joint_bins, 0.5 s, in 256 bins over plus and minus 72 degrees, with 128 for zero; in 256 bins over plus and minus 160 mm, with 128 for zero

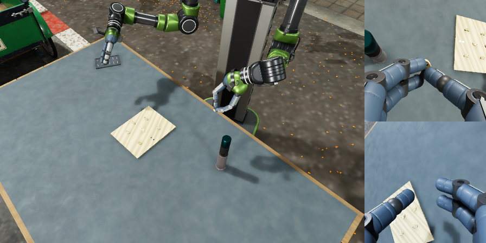R joints 55 1 107 74 -85 81, 491 -495 246, 69 -3 -73, -56 -66 -50, 25, tips 0 -21 145, 12 20 147, -12 21 147. L joints 1 6 113 60 -97 85, 556 85 277, 44 -34 -83, -29 -93 23, 0, tips 0 7 144, 12 -8 146, -12 -9 146. Torso joints 699. Base. Camera 1194 251 992, -56 -28 -78, -44 90 0

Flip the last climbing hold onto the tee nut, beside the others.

107 127 120 134 129 71 51 128 128 128 128 128 128 128 128 128 129 136 119 142 127 149 0 128 128 128 128 128 128 128 128 128 128 128 128 128
